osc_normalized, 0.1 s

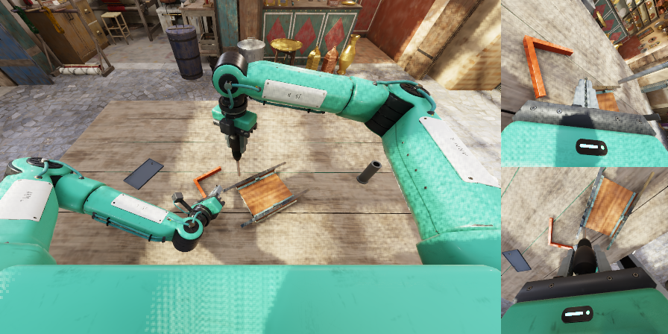R 508 44 268, -1 1 -100, -50 -87 0, 37. L 464 123 79, 90 -24 -37, 3 -81 59, 2. Base. Head 0 52. Camera 131 1 649, 61 0 -79, 0 -100 0

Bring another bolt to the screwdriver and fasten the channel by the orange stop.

[0.000, -0.002, 0.000, 0.000, 0.000, 0.000, 0.49, -0.023, -0.094, 0.006, 0.212, -0.130, -0.071, 1.00, 0.000, 0.000, 0.000, 0.000, 0.000]
